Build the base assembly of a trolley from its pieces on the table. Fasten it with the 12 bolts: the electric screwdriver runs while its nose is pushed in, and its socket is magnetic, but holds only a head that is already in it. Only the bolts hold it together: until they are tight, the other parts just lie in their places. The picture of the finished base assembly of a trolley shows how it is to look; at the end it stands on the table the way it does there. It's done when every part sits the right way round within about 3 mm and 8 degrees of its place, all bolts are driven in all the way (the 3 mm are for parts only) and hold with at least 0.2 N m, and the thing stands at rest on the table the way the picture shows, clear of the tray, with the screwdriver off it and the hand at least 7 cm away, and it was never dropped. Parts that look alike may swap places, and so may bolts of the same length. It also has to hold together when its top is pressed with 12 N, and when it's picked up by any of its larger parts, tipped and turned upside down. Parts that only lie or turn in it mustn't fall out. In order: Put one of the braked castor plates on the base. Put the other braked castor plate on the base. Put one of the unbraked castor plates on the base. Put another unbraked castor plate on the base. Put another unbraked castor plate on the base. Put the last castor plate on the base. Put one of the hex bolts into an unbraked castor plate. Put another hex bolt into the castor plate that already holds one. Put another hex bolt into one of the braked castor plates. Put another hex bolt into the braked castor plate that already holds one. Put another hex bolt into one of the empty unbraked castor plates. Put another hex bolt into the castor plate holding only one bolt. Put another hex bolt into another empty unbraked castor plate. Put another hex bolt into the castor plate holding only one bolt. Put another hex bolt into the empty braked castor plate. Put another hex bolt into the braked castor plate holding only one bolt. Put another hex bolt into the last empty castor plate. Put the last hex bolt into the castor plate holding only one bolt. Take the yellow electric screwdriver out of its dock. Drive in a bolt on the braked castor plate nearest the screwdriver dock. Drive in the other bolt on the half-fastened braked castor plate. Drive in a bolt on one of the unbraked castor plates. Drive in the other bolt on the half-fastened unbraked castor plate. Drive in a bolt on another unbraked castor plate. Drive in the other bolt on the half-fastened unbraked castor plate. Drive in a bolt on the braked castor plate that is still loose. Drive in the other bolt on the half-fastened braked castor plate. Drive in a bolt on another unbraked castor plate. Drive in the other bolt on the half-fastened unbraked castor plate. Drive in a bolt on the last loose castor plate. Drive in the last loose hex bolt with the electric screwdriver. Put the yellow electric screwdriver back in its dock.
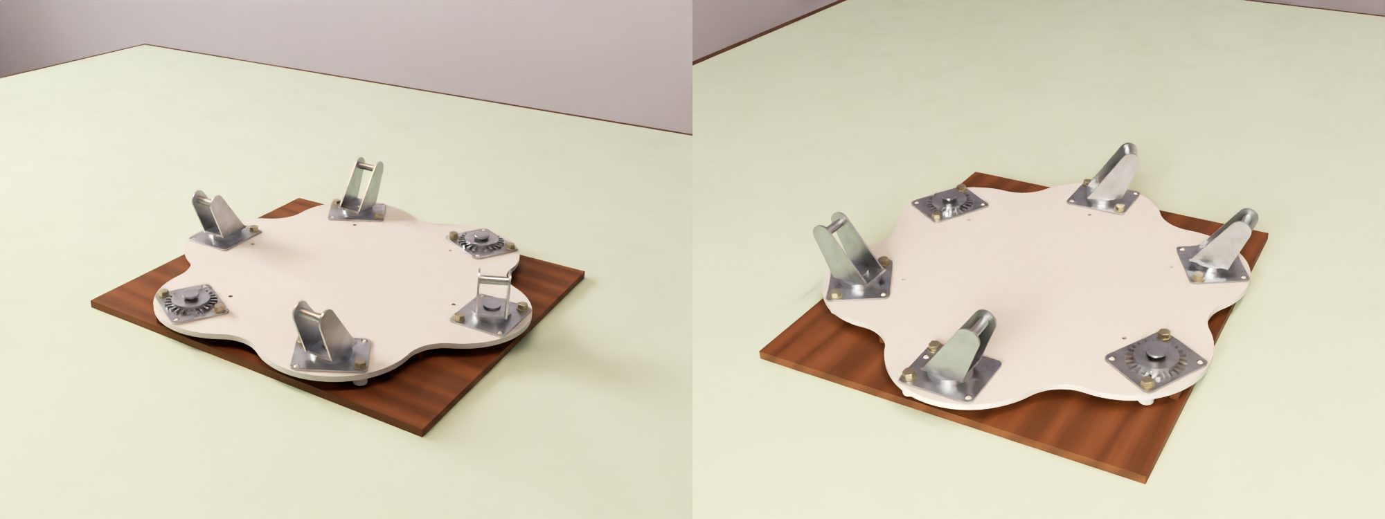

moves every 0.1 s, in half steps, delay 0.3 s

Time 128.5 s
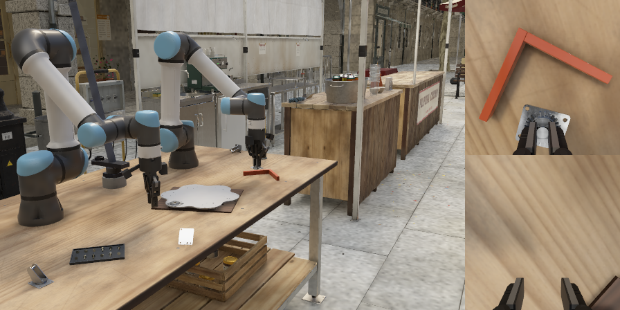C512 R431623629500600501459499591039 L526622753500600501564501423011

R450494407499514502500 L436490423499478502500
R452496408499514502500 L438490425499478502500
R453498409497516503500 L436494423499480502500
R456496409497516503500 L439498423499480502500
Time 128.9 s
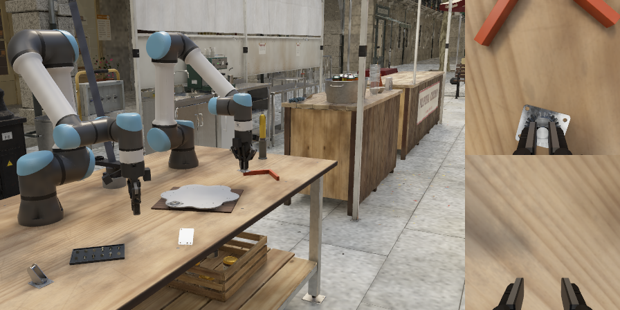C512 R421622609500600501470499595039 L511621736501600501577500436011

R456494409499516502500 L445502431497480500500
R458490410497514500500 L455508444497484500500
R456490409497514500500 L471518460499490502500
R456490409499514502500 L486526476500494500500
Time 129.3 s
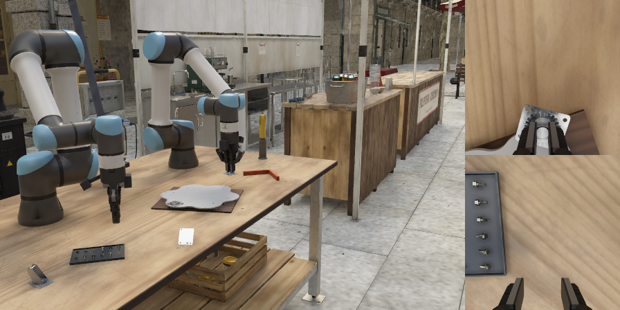C512 R410621589500600501482499598039 L497619719500600502586501449011

R456490409499516502500 L495524488
R456490409499516502500 L498516496
R452492405499514502500
R452494405499514502500
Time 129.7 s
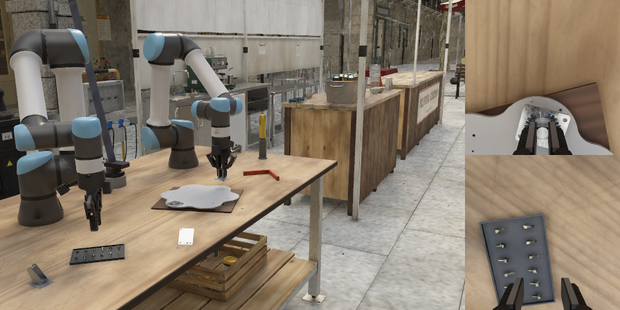C512 R400619569500600501493499600039 L490623710500600502590500457011

R453496409499514502500
R455498410499516502500 L500500500
R458500413497514500500
R460504420497512500500
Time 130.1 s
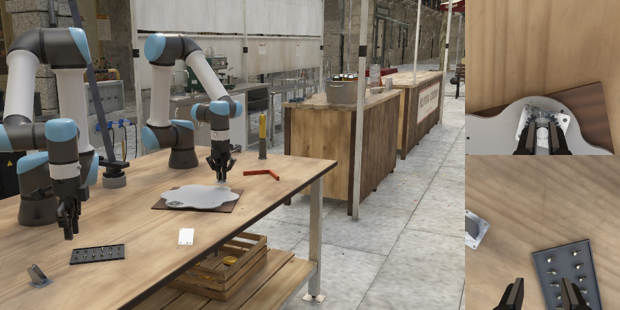C512 R389617549500600501504499600039 L490625709500600501590500457011

R470512436499510502500
R482516456499508502500
R491516474
R498514490
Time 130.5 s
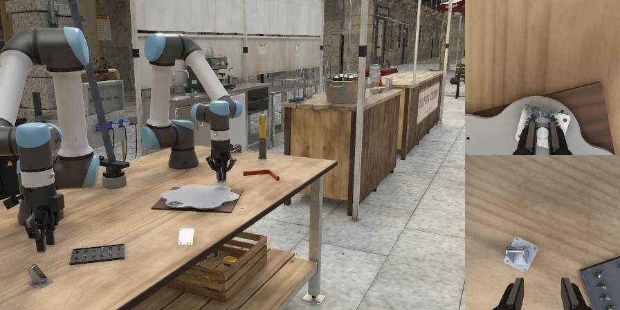C512 R379617530500600500515500599038 L490625709500600501590500457011

R501508498
hold
hold
hold
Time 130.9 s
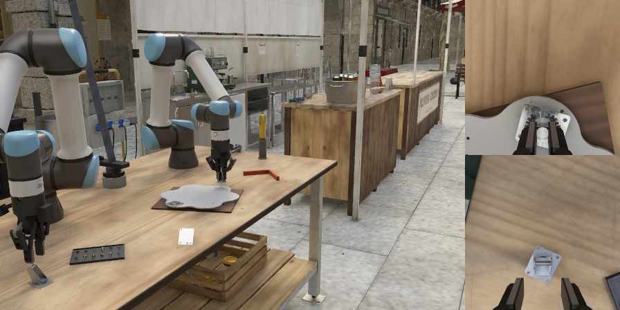C512 R377621524500600500518500598039 L490625709501600501590500457011

hold
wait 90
R501504498 L500504500
R501510498 L501508498
R500518500 L501514498
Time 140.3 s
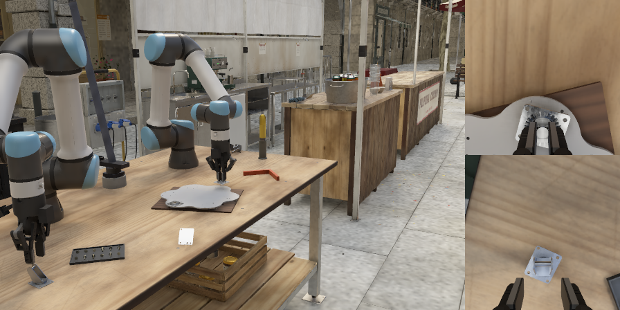C512 R377621524499600500518500598039 L490625709501600501590500457011

R499526502 L500518500
R499532502 L498518499
R502534501 L500514497497500500500
R502530501 L500508500
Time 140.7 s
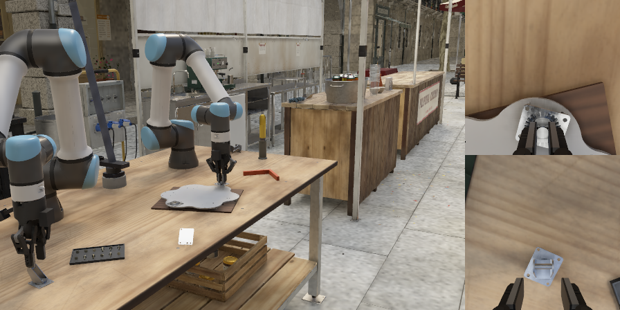C512 R377624524499600500518500598038 L490627709500600501590500457011

R500526500500498497500 L500506503
R500518500 L500504500
R500508500500500500500
R500504500 L500502500
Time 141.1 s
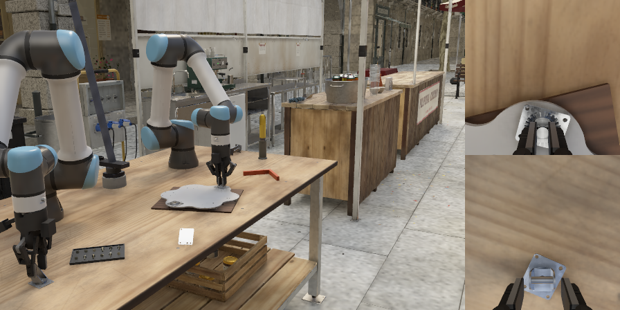C512 R377631524500600500518500598039 L490630709500600500590500457011

hold
hold
R500498500500500500476 L500502500
hold
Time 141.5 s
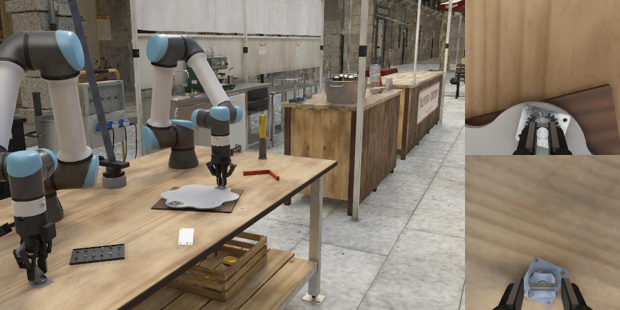C512 R377633524500600500518500598038 L490631709500600500590500457011

R500500500
hold
hold
R500502500500500500492
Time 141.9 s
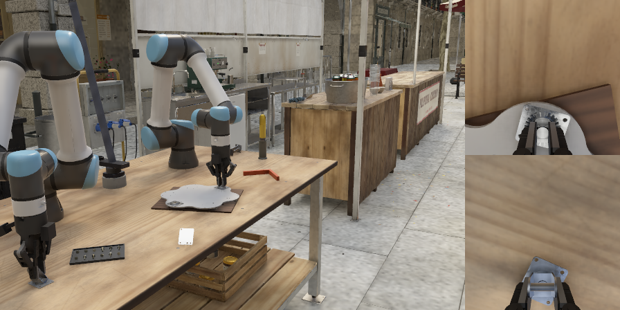C512 R377632524500600500518500598022 L490631709500600500590500457011

R500500500
R500496500
R500488500
R499476502
R499466502
R498468499
R498480499
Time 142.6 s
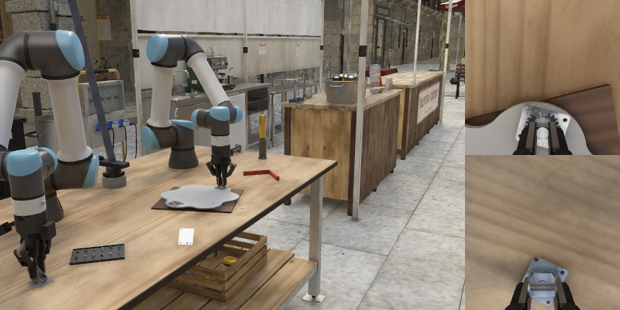C512 R377631524500600500518500598022 L490631709500600500590500457011

R500490500
R500496500
hold
hold
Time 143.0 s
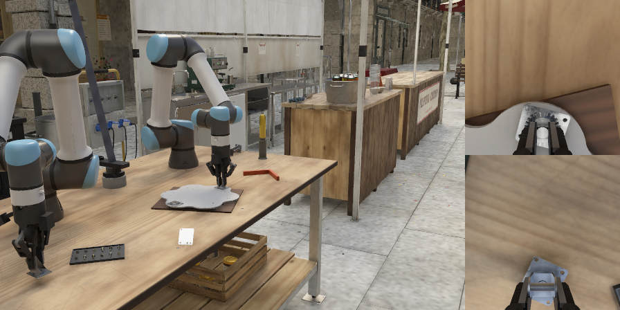C512 R377625524500600500518500598022 L490631709500600500590500457011

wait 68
R500498500 L500502500500500500515
R502492501500498500500 L500502500500500500504
R502484507500496500500 L500502500500500500506
R506476521500484500500
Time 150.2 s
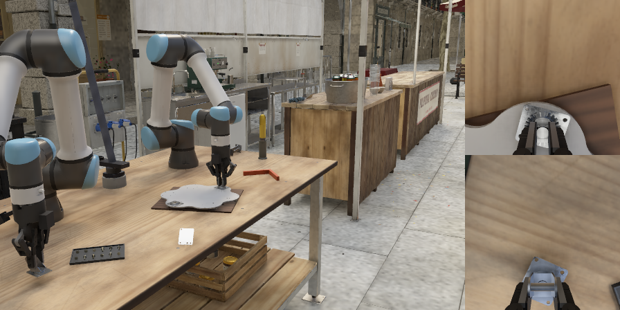C512 R377625524500600500518500598022 L490631709500600500590500457011

R511472537500470500500 L500502500
R521476556500450500500 L502494501
R527486574500434500500 L500486503
R531492585500424500500 L501478514
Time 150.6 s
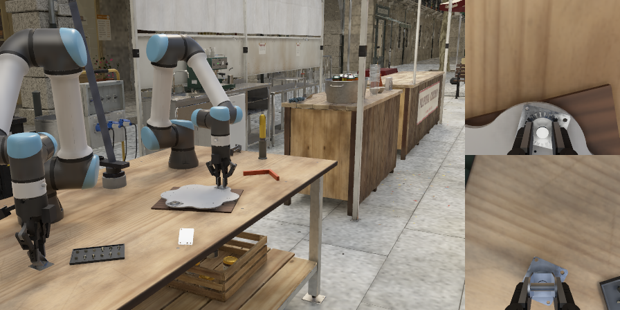C512 R378621527500600500509500600022 L490631709500600500590500457019

R534496591502420501500 L503474528
R533498592502420501500 L506478552499504502500
R531496594500418500500 L510482573497506503500
R530496592501418498500 L512490588497506503500
